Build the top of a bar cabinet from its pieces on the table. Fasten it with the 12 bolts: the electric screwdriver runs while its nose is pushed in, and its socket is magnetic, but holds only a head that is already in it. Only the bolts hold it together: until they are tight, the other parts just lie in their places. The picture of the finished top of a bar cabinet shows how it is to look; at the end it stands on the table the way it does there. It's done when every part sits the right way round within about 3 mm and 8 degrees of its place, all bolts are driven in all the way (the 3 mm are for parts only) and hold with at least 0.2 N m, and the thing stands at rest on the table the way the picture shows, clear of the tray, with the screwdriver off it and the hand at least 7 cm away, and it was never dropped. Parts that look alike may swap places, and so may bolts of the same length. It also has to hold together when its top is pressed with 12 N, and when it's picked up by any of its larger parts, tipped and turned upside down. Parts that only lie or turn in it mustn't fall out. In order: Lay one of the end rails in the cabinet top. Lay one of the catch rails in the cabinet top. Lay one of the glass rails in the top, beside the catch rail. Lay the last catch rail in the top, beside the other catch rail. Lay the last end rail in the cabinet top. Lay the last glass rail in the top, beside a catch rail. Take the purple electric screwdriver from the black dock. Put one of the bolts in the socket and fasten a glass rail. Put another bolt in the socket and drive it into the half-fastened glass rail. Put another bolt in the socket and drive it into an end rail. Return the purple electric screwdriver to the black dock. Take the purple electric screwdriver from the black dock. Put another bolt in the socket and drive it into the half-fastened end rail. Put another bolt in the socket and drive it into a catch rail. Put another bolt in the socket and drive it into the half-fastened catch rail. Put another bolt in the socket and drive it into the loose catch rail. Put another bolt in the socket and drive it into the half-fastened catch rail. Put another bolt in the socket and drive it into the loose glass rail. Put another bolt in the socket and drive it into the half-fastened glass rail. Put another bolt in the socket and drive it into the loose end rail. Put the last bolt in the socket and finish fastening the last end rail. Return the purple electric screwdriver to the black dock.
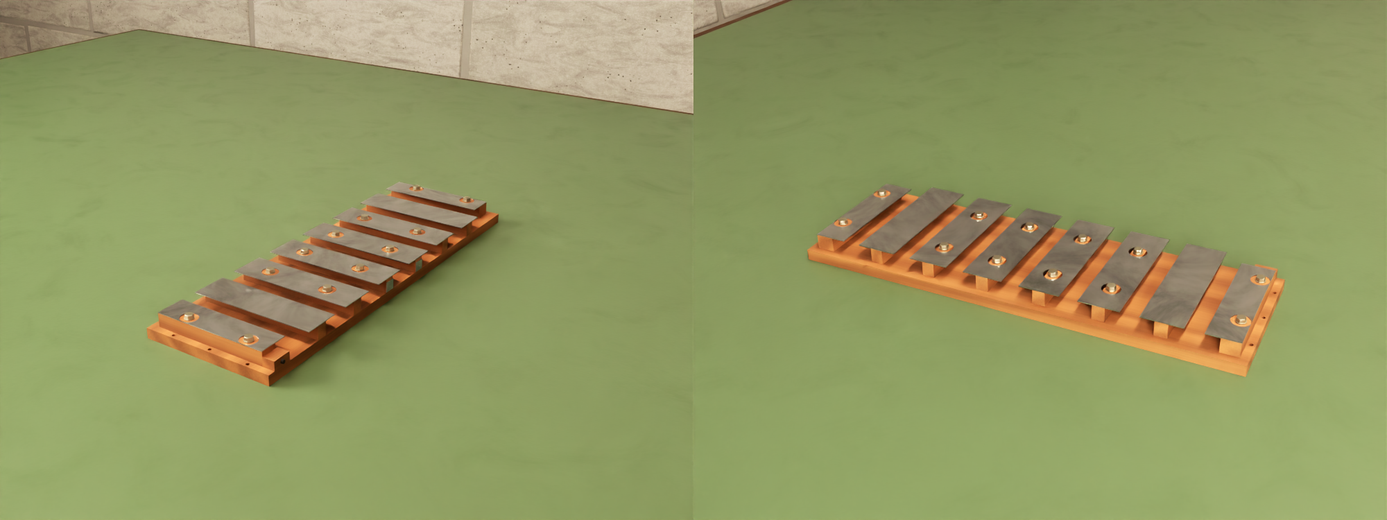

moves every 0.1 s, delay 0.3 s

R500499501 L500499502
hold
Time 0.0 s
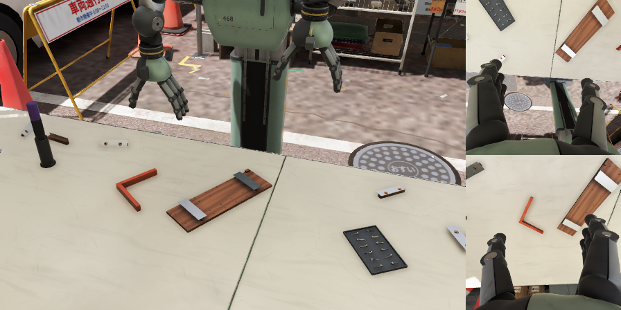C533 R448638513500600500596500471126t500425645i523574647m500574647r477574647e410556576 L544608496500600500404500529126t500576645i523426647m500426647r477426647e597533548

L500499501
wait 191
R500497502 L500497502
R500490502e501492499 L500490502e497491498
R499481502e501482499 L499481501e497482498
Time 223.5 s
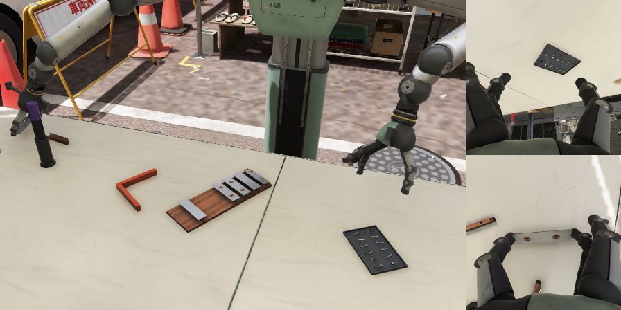C533 R314691583449586506510499600091t500444645i523578645m500552647r477584643e408588610 L595667475475591466567491426111t500566645i523397629m500437647r477398629e674578537

R529484498502497497500
R536489493502497496500
R542495489503496495500
R545498487504495494500
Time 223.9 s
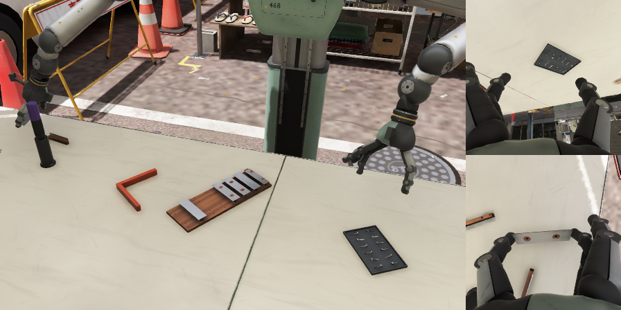C533 R319684587450587506508498600091t500444645i523578645m500552647r477584643e406581620 L595667475475591466567491426111t500566645i523397629m500437647r477398629e674578537

R545499484503495494500
R545500483503496493500
R545499482503496493500
R545498479503495494500
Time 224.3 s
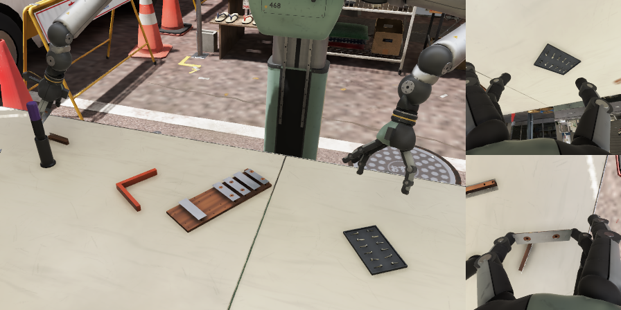C533 R337682582456589507502493600091t500444645i523578645m500552647r477584643e405577628 L595667475475591466567491426111t500566645i523397629m500437647r477398629e674578537

R545498476503495494500
R545499474503495494500e499497478
R543500476503495494500
R541500478503495494500
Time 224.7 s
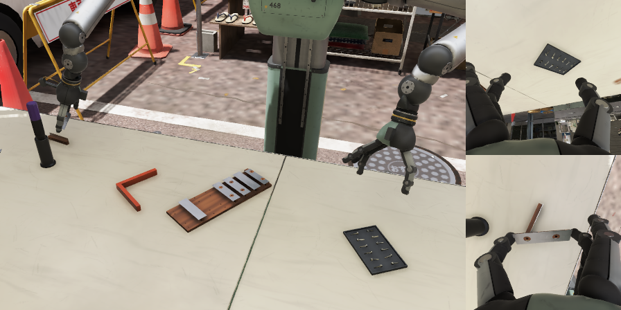C533 R359682573464593508493488599091t500444645i523578645m500552647r477584643e405576626 L595667475475591466567491426111t500566645i523397629m500437647r477398629e674578537

R541499478502495494500
R541498476502495493500
R540498476502495493500
R540499476502495494500e503499471
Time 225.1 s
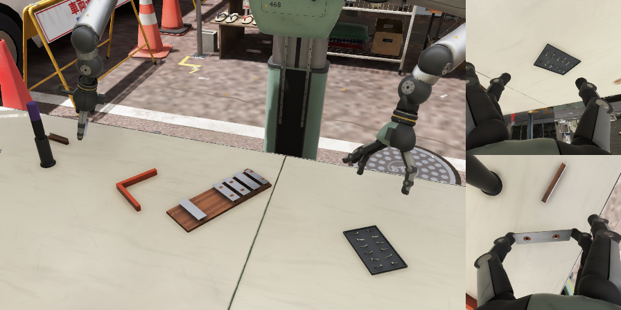C533 R378682563472595510484485597091t500444645i523578645m500552647r477584643e406575617 L595667475475591466567491426111t500566645i523397629m500437647r477398629e674577537

R540499475502495494500
R539498475502495494500
R541499475502494494500
R542500475502494494500
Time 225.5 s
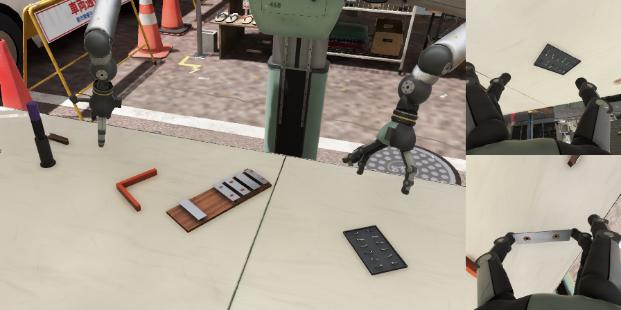C533 R394682553479597511476484596091t500444645i523578645m500552647r477584643e407575609 L595667475475591466567491426111t500566645i523397629m500437647r477398629e674578537

R543499474501495494500
R544498473501495493500e513495464
R543498474501495493500
R543498473501495494500e517494464
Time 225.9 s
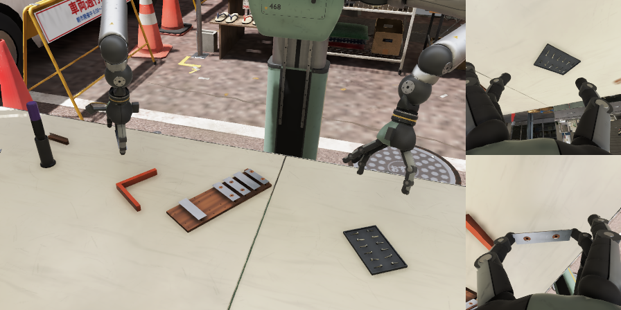C533 R415682541488598513465483592091t500444645i523578645m500552647r477584643e411576593 L595667475475591466567491426111t500566645i523397629m500437647r477398629e674578537

R541500476501495494500e519493465 Le499500498
R538498476501494494500
R539498476500494493500
R539501477500495493500
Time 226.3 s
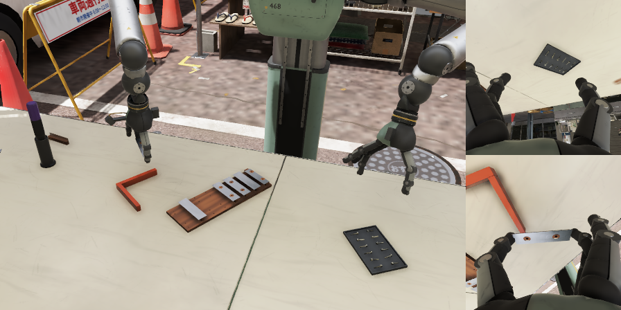C533 R434682529496599514457485589090t500444645i523578645m500552647r477584643e418573578 L595667475475591466567491426111t500566645i523397629m500437647r477398629e674579537

R539500476500495494500
R541500474500494494500
R540501473500495494500
R541502472500495494500
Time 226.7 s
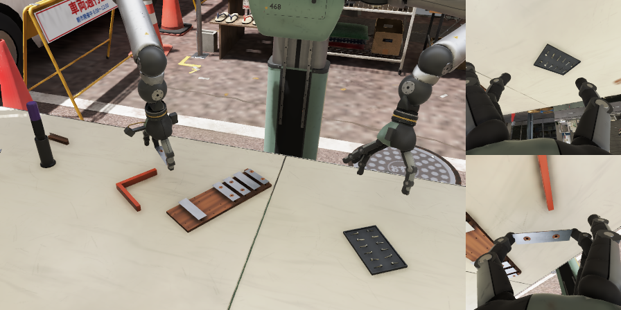C533 R451681518504599515448489585090t500444645i523578645m500552647r477584643e427575566 L595667475475591466567491426111t500566645i523397629m500437647r477398629e674578537

R540502473500495494500
R538503474500495494500
R534504474499495494500
R528506477499496495500
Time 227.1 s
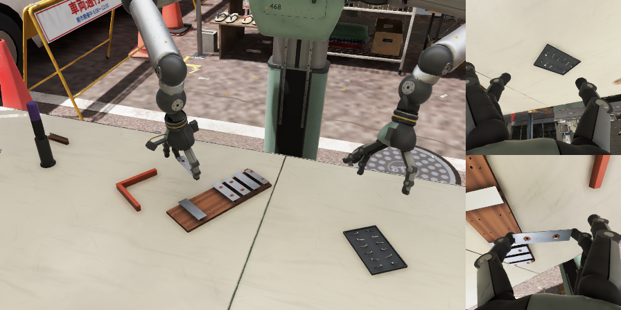C533 R470682506511598517441493580090t500444645i523578645m500552647r477584643e440578554 L595667474475591466567491426111t500566645i523397629m500437647r477398629e674578537

R518510484499498497500
R511514489499499498500
R504516494
R500516497
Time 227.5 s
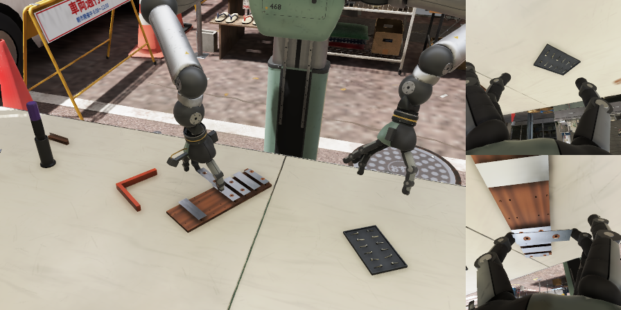C533 R484685496518597518435498576090t500444645i523578645m500552647r477584643e453582546 L596667474475591466567491426111t500566645i523397629m500437647r477398629e674578537

R498511497
R499506497
hold
hold
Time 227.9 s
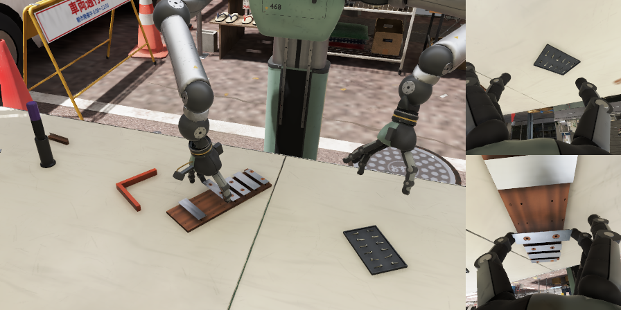C533 R486692492519597518435499576090t500444645i523578645m500552647r477584643e459587544 L595667474475591466567491426111t500566645i523397629m500437647r477398629e674578537

hold
hold
hold
hold
